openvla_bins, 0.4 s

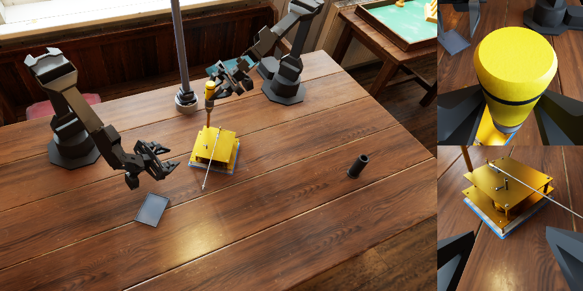R -156 40 1059, 61 -2 79, 61 65 -46, 59. L -30 -175 1101, -74 63 25, -44 -73 52, 33. Camera 1001, 7 -62 -78

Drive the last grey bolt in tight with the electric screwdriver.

128 128 128 128 128 128 229 128 130 129 129 128 128 87
